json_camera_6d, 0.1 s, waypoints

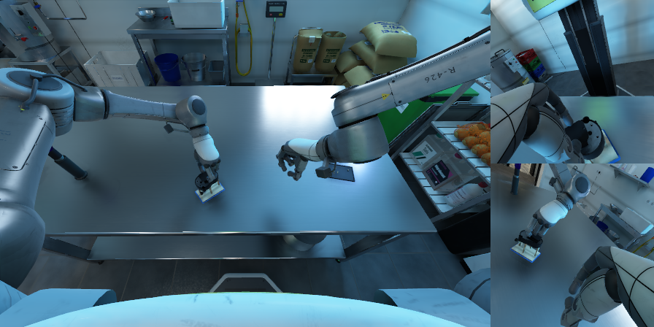R 128 26 553, -10 64 76, -61 -64 47, 0, tips 18 39 122, 19 62 124, 6 47 80, -11 43 72. L -146 44 663, -14 71 69, -61 -60 51, 14, tips 16 -30 122, 18 -72 124, 7 -49 69, -11 -45 62. Base. Head 0 52. Camera 655, 0 -61 -79
{"right": {"position": [0.128, 0.026, 0.553], "rotation": [-0.789, 0.415, -0.453, -0.606, -0.644, 0.466], "gripper": 0.000, "thumb": [0.018, 0.039, 0.122], "index": [0.019, 0.062, 0.124], "middle": [0.006, 0.047, 0.080], "ring": [-0.011, 0.043, 0.072]}, "left": {"position": [-0.146, 0.044, 0.663], "rotation": [-0.777, 0.354, -0.520, -0.614, -0.605, 0.507], "gripper": 0.014, "thumb": [0.016, -0.030, 0.122], "index": [0.018, -0.072, 0.124], "middle": [0.007, -0.049, 0.069], "ring": [-0.011, -0.045, 0.062]}, "base": [0.000, 0.000, 0.000], "head": [0.000, 0.908]}

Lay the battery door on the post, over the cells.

{"right": {"position": [0.128, 0.026, 0.554], "rotation": [-0.789, 0.410, -0.457, -0.605, -0.648, 0.462], "gripper": 0.000, "thumb": [0.018, 0.040, 0.122], "index": [0.019, 0.062, 0.124], "middle": [0.006, 0.047, 0.079], "ring": [-0.011, 0.043, 0.072]}, "left": {"position": [-0.144, 0.049, 0.669], "rotation": [-0.776, 0.356, -0.522, -0.617, -0.600, 0.509], "gripper": 0.001, "thumb": [0.016, -0.036, 0.121], "index": [0.019, -0.066, 0.122], "middle": [0.007, -0.049, 0.069], "ring": [-0.011, -0.045, 0.062]}, "base": [0.000, 0.000, -0.001], "head": [-0.003, 0.907]}
